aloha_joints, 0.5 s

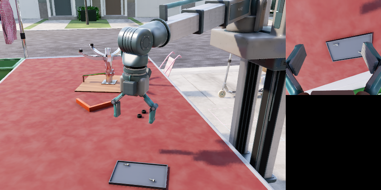R joints -39 84 170 170 -1 -83 -20, 674 502 118, 3 1 -100, -86 52 -2, 96. Torso joints 694. Base. Camera 783 1169 456, -19 -91 -36, -98 20 0
[-0.683, 1.473, 0.170, 0.170, -0.013, -1.450, -0.343, 1.00, 0.694, 0.000, 0.000, 0.000]

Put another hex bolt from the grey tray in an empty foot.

[-0.746, 1.452, 0.188, 0.188, 0.003, -1.453, -0.474, 1.00, 0.694, 0.000, 0.000, 0.000]
